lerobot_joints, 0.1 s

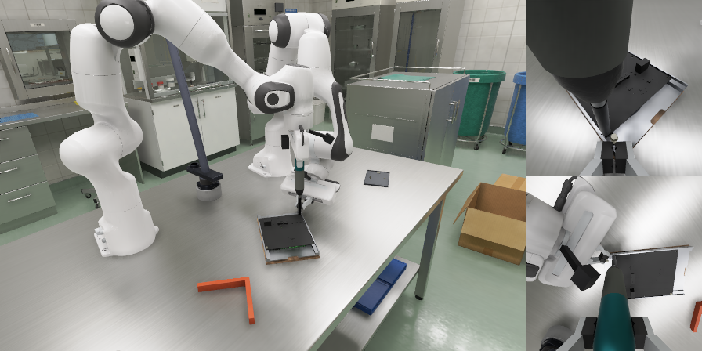R joints 29 10 24 125 -5 46 11, 398 78 222, -1 0 -100, 70 -71 -1, 31. L joints 21 22 1 152 119 57 5, 384 106 42, 15 -86 -49, -99 -17 0, 2. Camera 964 -655 585, -64 65 -41, 73 69 -5
{"right_j1.pos": 28.8, "right_j2.pos": 9.6, "right_j3.pos": 23.8, "right_j4.pos": 124.8, "right_j5.pos": -5.3, "right_j6.pos": 46.4, "right_j7.pos": 10.9, "right_grip.pos": 39, "left_j1.pos": 20.7, "left_j2.pos": 22.3, "left_j3.pos": 1.5, "left_j4.pos": 152.1, "left_j5.pos": 119.3, "left_j6.pos": 56.8, "left_j7.pos": 5.2, "left_grip.pos": 2}

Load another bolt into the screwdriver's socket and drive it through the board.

{"right_j1.pos": 28.9, "right_j2.pos": 9.7, "right_j3.pos": 23.8, "right_j4.pos": 125.0, "right_j5.pos": -5.5, "right_j6.pos": 46.0, "right_j7.pos": 11.0, "right_grip.pos": 0, "left_j1.pos": 20.8, "left_j2.pos": 23.0, "left_j3.pos": 1.6, "left_j4.pos": 151.8, "left_j5.pos": 119.8, "left_j6.pos": 56.8, "left_j7.pos": 4.7, "left_grip.pos": 0}
